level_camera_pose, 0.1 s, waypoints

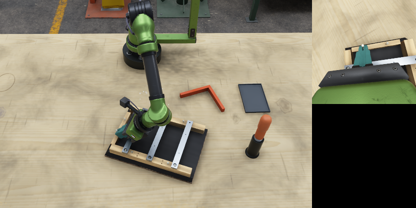R -121 928 647, -61 76 22, 34 0 94, 2. Camera 983, 0 77 64, 100 0 0
R470732412439576522534500594002

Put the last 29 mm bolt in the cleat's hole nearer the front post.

R470732412439576521533500594000
